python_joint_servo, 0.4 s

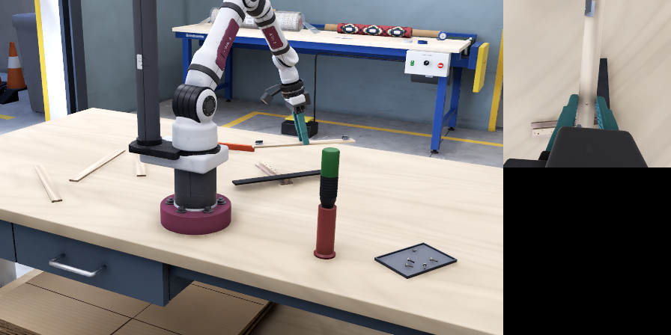R joints 7 32 104 -29 40 47, 437 -101 112, 16 -20 -97, -76 -65 1, 26. Camera -1171 -719 600, 85 42 -32, 44 -90 2
arm.servo_j([0.129, 0.562, 1.813, -0.506, 0.698, 0.813])
arm.gripper.move(0.026)

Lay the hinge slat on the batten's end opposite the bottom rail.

arm.servo_j([-0.110, 0.621, 1.806, -0.537, 0.676, 0.980])
arm.gripper.move(0.000)
